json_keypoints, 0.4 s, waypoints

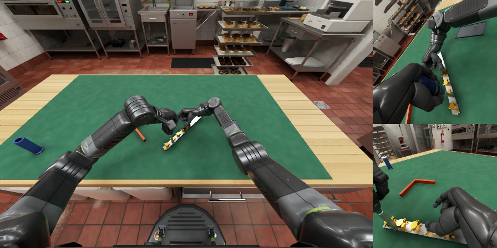R 565 37 49, -47 55 -69, 72 69 7, 24, tips 17 20 125, 15 74 126, 6 43 74, -10 40 66, -22 39 59. L 461 74 139, 1 -1 -100, -87 50 -1, 25, tips 18 -25 124, 23 -65 125, 6 -65 125, -10 -43 56, -22 -42 50. Base. Head 0 46. Camera 103 1 590, 65 0 -76, 0 -100 0
{"right": {"points": [621.2, -29.1, 131.8, 549.5, 21.7, 47.2, 580.7, 52.0, 50.1], "thumb": [17.3, 20.0, 124.7], "index": [15.5, 73.6, 125.8], "middle": [6.1, 43.4, 74.1], "ring": [-9.8, 39.7, 66.3], "little": [-21.5, 39.2, 59.2]}, "left": {"points": [459.7, 75.5, 259.0, 441.2, 85.3, 138.8, 479.9, 63.1, 139.3], "thumb": [18.4, -25.0, 124.2], "index": [23.0, -64.6, 125.1], "middle": [6.0, -64.8, 125.1], "ring": [-9.7, -43.2, 55.7], "little": [-22.3, -42.1, 50.5]}, "base": [0.0, 0.0, 0.000], "head": [0.000, 0.797]}

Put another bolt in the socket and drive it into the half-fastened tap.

{"right": {"points": [620.1, -31.4, 124.2, 548.5, 18.9, 39.1, 580.2, 49.8, 42.3], "thumb": [-1.7, 19.0, 121.7], "index": [15.4, 73.4, 125.8], "middle": [6.3, 43.5, 73.9], "ring": [-9.8, 39.8, 66.5], "little": [-21.4, 39.2, 59.2]}, "left": {"points": [460.1, 75.5, 263.0, 448.7, 81.0, 142.8, 474.2, 66.0, 143.3], "thumb": [19.4, -59.0, 111.2], "index": [20.8, -48.2, 119.1], "middle": [5.9, -49.4, 118.6], "ring": [-9.8, -43.3, 55.6], "little": [-21.2, -41.3, 51.4]}, "base": [0.0, 0.5, 0.000]}
